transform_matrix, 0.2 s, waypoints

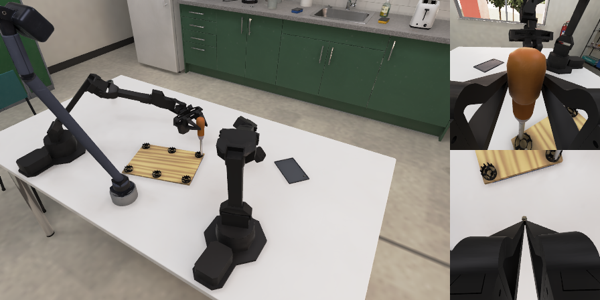R 297 -295 873, -3 43 -90, 100 8 0, 2. L 365 -131 934, -22 -96 -16, -98 22 2, 37. Camera -491 -757 1633, 68 40 -62, 52 -86 0
right matrix: -0.076 0.996 -0.034 0.297 0.901 0.084 0.426 -0.295 0.427 0.002 -0.904 0.873; gripper: 0.002
left matrix: -0.019 -0.976 -0.216 0.365 -0.158 0.216 -0.963 -0.131 0.987 0.016 -0.159 0.934; gripper: 0.037

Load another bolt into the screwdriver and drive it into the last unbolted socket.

right matrix: -0.077 0.996 -0.035 0.297 0.901 0.084 0.426 -0.295 0.427 0.001 -0.904 0.873; gripper: 0.000
left matrix: -0.018 -0.976 -0.218 0.364 -0.169 0.217 -0.961 -0.132 0.986 0.020 -0.168 0.937; gripper: 0.032
